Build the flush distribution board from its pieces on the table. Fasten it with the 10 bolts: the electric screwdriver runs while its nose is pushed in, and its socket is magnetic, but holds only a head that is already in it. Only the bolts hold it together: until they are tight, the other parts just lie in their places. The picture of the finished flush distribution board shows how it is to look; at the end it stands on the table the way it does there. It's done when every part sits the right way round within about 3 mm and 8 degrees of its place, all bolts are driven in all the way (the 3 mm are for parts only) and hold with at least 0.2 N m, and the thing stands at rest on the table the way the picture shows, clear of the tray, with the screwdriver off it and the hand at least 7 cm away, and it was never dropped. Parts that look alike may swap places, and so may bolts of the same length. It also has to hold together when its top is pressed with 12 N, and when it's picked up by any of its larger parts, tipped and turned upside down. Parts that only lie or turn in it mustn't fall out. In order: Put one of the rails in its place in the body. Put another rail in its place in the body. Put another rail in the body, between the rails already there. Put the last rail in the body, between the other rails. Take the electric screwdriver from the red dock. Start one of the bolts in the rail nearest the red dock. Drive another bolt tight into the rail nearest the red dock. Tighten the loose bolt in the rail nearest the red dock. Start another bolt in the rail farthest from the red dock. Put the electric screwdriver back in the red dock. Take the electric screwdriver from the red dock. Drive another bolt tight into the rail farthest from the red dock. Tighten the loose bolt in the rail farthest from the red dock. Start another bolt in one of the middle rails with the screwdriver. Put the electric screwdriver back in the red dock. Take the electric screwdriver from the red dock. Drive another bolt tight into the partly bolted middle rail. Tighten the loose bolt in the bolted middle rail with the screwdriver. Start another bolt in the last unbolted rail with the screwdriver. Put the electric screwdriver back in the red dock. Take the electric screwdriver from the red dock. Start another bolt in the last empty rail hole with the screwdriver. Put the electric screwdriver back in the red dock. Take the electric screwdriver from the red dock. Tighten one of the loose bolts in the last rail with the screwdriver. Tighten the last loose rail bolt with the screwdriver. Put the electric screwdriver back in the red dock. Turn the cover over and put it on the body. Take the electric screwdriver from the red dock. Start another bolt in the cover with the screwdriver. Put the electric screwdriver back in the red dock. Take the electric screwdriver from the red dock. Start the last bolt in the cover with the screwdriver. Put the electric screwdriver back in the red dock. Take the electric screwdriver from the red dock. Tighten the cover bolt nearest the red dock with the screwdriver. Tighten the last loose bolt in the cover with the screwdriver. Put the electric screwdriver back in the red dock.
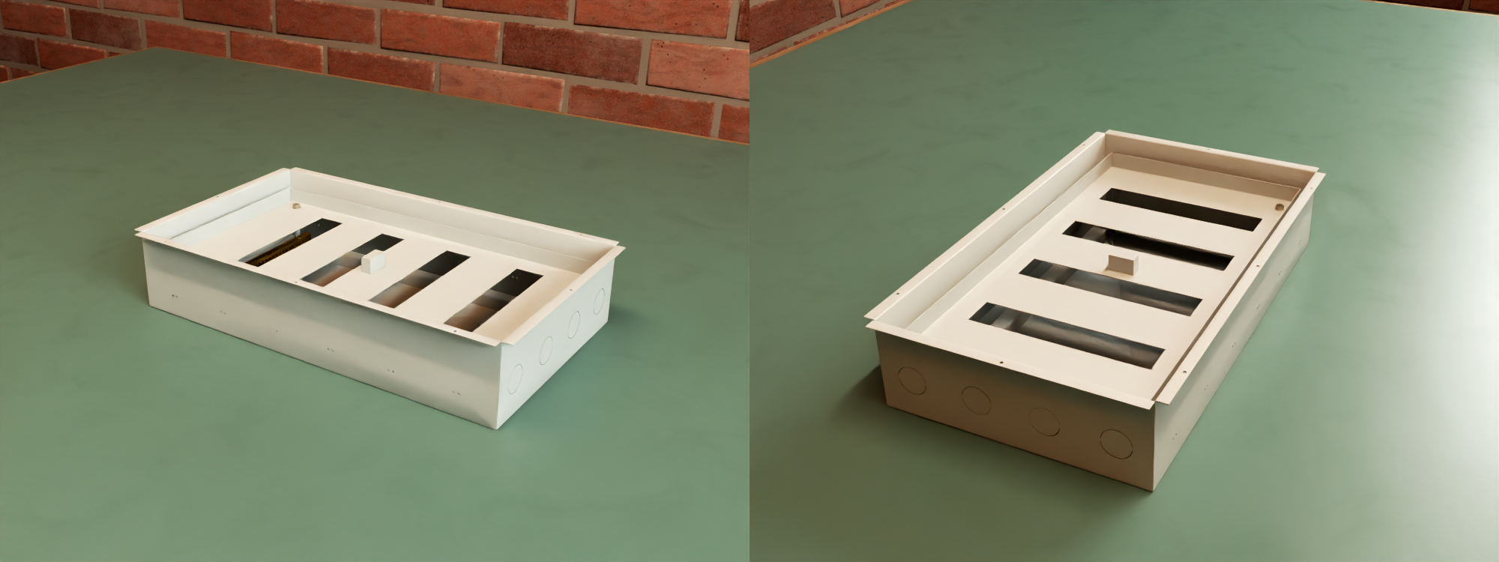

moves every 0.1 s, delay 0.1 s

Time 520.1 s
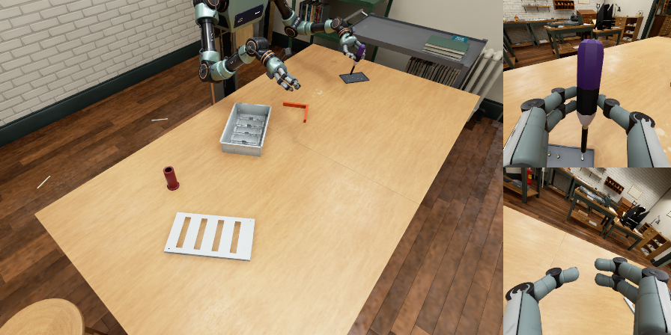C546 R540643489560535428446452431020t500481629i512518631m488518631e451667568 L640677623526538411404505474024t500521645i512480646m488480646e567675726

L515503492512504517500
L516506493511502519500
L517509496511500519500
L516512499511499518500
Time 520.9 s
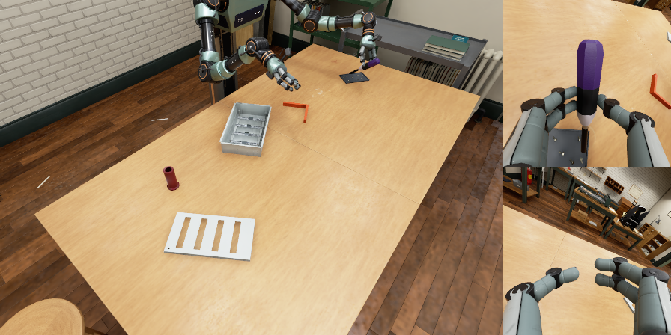C546 R540643489560535428446452431020t500481629i512518631m488518631e451667568 L653686619492570429411463474024t500521645i512480646m488480646e587656697

L501510503
L500505502
L499502501500500500500
hold
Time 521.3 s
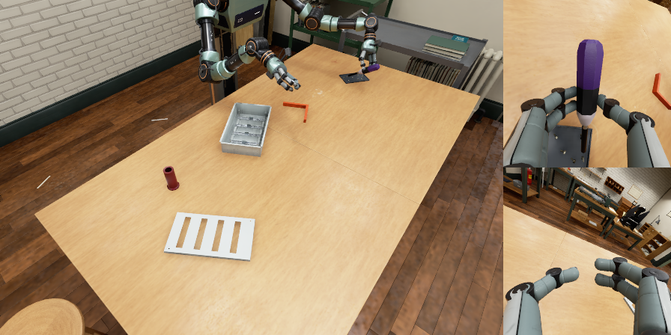C546 R540643489560535428446452431020t500481629i512518631m488518631e451667568 L654692620489572431413459471024t500521645i512480646m488480646e588653694

L499497501
hold
hold
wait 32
L498499502
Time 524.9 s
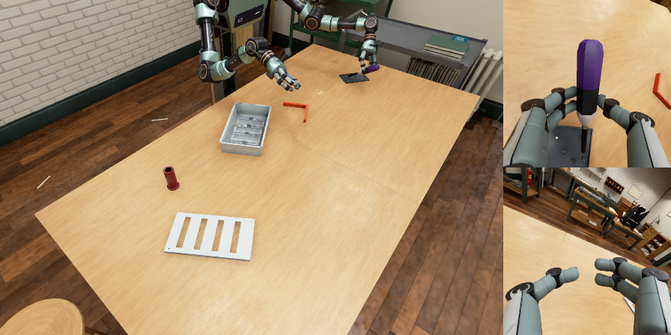C546 R540643489560535428446452431020t500481629i512518631m488518631e451667568 L654692620488572431414459471024t500521645i512480646m488480646e588653694

L496501505
L494503508
L492506510
L493506508
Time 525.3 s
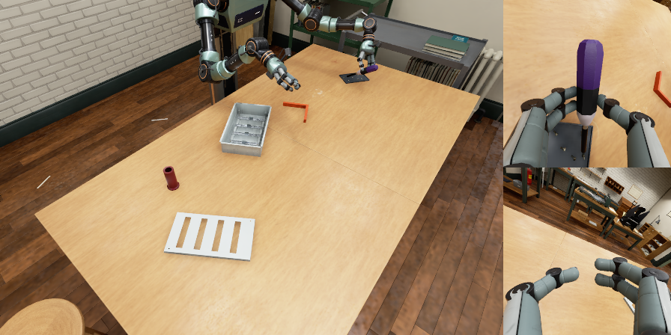C546 R540643489560535428446452431020t500481629i512518631m488518631e451667568 L653694622489572431414459471024t500521645i512480646m488480646e587655696

L496503505499500500500
L498500502
hold
hold
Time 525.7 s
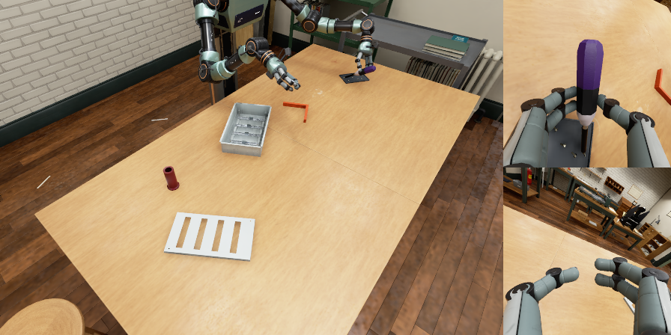C546 R540643489560535428446452431020t500481629i512518631m488518631e451667568 L651696624489571431414458472024t500521645i512480646m488480646e586658699

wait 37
L498498501
L498498502
L498498502
L497498503
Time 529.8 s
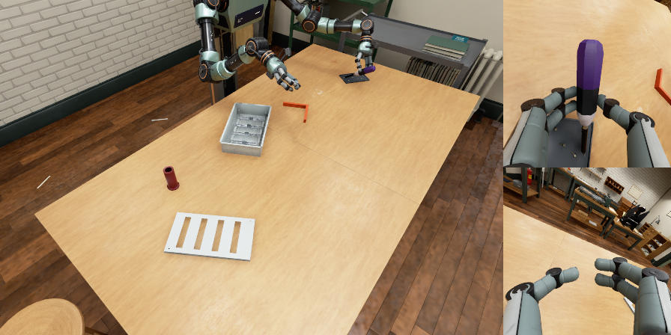C546 R540643489560535428446452431020t500481629i512518631m488518631e451667568 L651696624489571431414458472024t500521645i512480646m488480646e586658699

L496498504
L496499504
L495499505
L494498506
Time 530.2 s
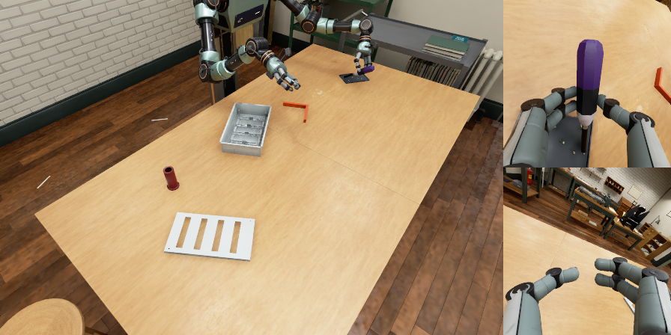C546 R540643489560535428446452431020t500481629i512518631m488518631e451667568 L650697625489571431414458472024t500521645i512480646m488480646e585659700

L493498507
L493499507
L495498506
L496498506
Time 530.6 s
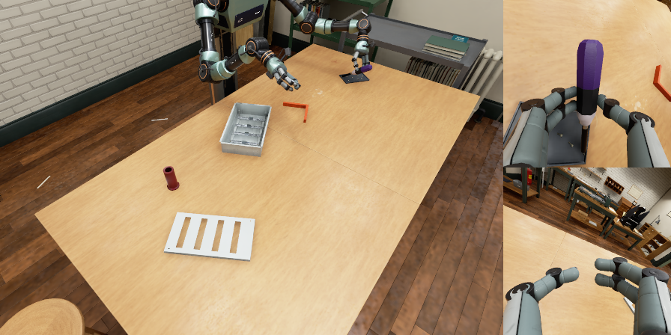C546 R540643489560535428446452431020t500481629i512518631m488518631e451667568 L648697628489571431414458471024t500521645i512480646m488480646e583662704

L497498506
L497498506
L498498505
L499498504
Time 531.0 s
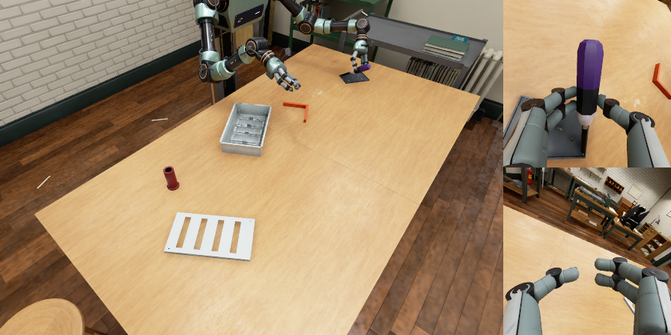C546 R540643489560535428446452431020t500481629i512518631m488518631e451667568 L647697630489571431414458472024t500521645i512480646m488480646e583663707

L499498502
hold
hold
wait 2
Lm500520492
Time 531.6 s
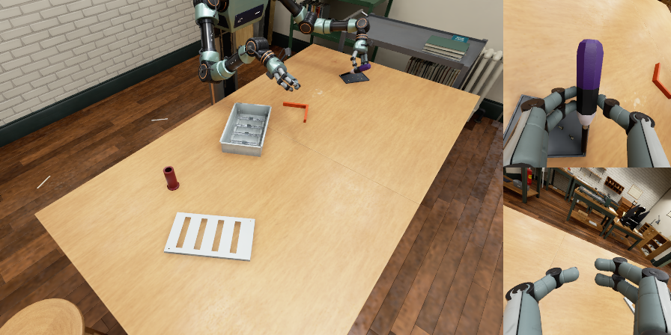C546 R540643489560535428446452431020t500481629i512518631m488518631e451667568 L647697630489571431414458472024t500521645i512480646m488480646e583663707

hold
hold
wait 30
L499499501501500500500
L499500500502500501500
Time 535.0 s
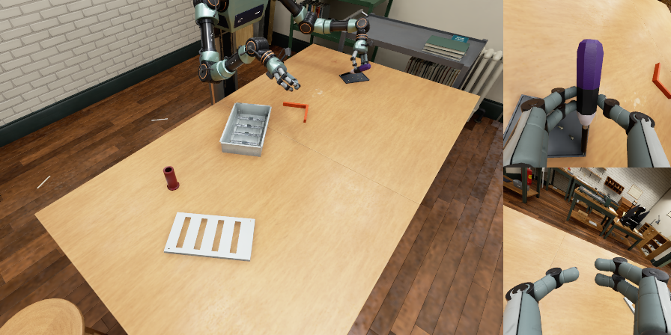C546 R540643489560535428446452431020t500481629i512518631m488518631e451667568 L647697630489571431414458471024t500521645i512480646m488480646e583663707

L500501499502500502500
L501502498503500503500
L501503498506498502500
L501503497509496500500
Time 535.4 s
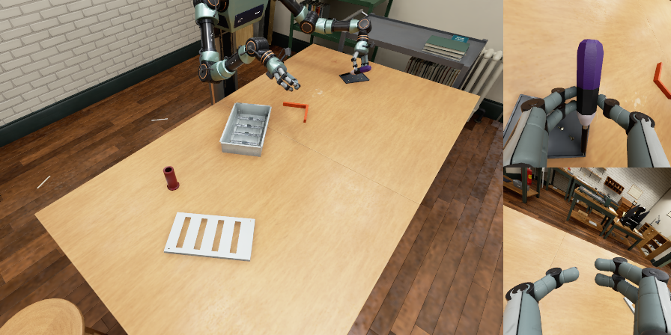C546 R540643489560535428446452431020t500481629i512518631m488518631e451667568 L647698629486574434415457469024t500521645i512480646m488480646e584661704

L499503497511495497500
L498501498512493494500
L498500499511492492500
L498499500510493490500
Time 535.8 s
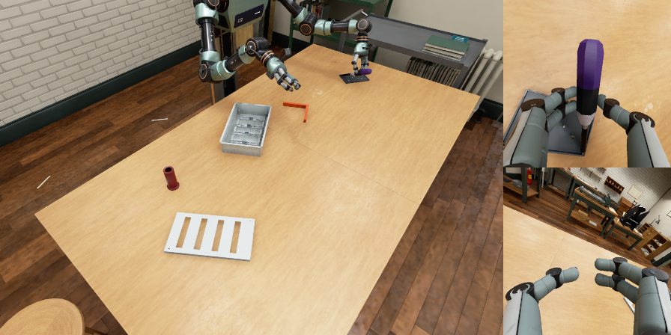C546 R540643489560535428446452431020t500481629i512518631m488518631e451667568 L648700628496584446416468455024t500521645i512480646m488480646e582662699

L497499500509493490500
L496499500509492490500
L496499500509493489500
L497498500508493489500
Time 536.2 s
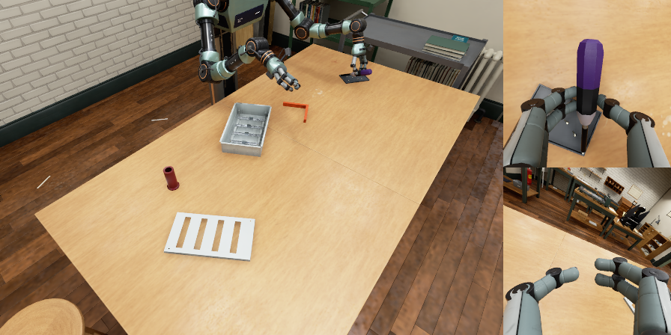C546 R540643489560535428446452431020t500481629i512518631m488518631e451667568 L648700627515590459419488443024t500521645i512480646m488480646e576667696

L497498500508493490500
L497499500508493490500
L497499499509492489500
L497499499509492489500
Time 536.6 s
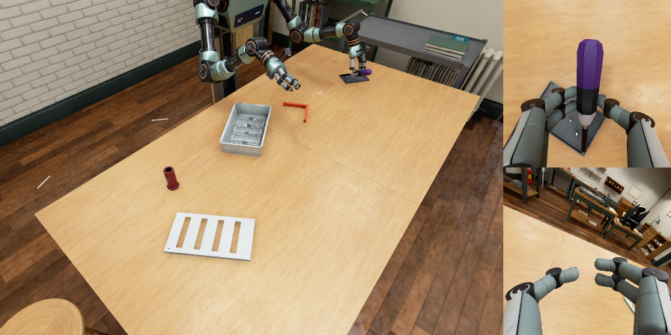C546 R540643489560535428446452431020t500481629i512518631m488518631e451667568 L648701627533590473425508434024t500521645i512480646m488480646e569671690

L497499500508493489500
L497499500508493489500
L497499500509493490500
L497499499509492489500
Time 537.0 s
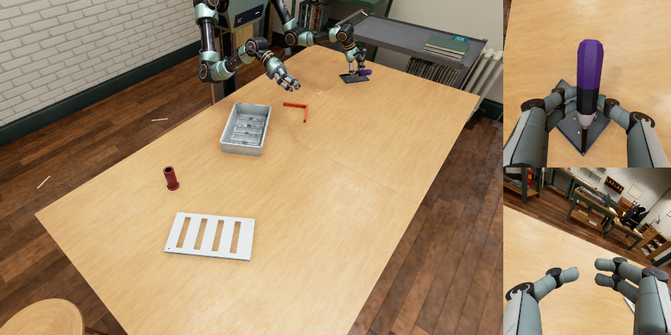C546 R540643489560535428446452431020t500481629i512518631m488518631e451667568 L647701627549586489435528429024t500521645i512480646m488480646e561673683

L497499498508493489500
L497499499508493489500
L498499499509492489500
L498499499509493490500
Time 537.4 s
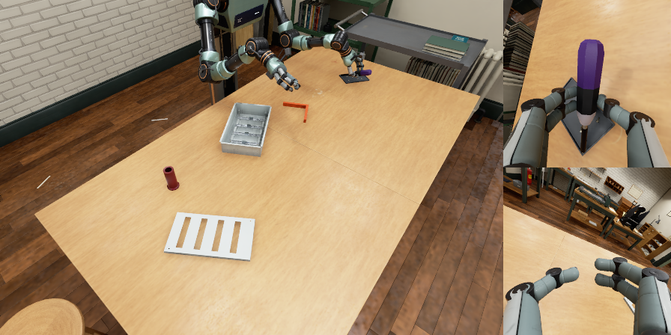C546 R540643489560535428446452431020t500481629i512518631m488518631e451667568 L647701627563578506449547428024t500521645i512480646m488480646e553674676

L498499499508494490500
L498499499506494491500
L499499500504496493500
L499498500502498497500i500517494
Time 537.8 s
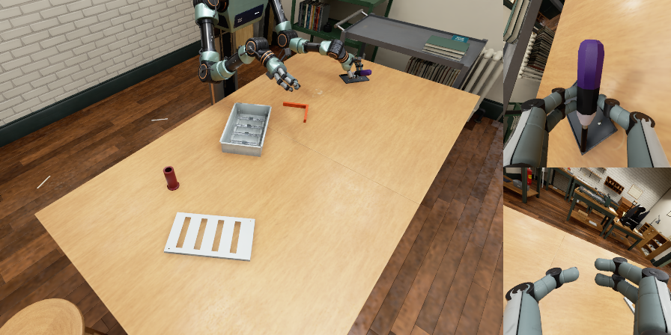C546 R540643489560535428446452431020t500481629i512518631m488518631e451667568 L647701626572567520463561429024t500521645i512480646m488480646e549672670

hold
hold
hold
hold
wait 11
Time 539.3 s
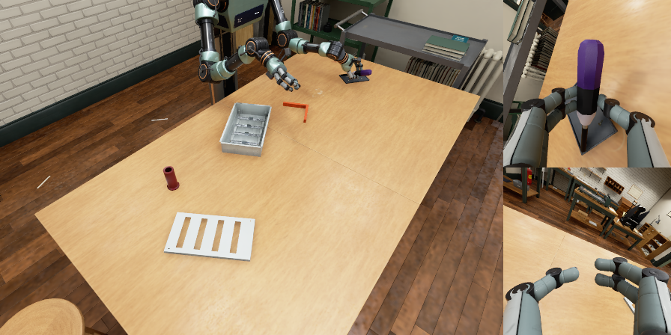C546 R540643489560535428446452431020t500481629i512518631m488518631e451667568 L647701626572566522465562430024t500521645i512480646m488480646e549671669

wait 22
L500498502499501501500
L500498503497502503500
L500498504494504507500
L500498503492506509500
L500497503491507510500
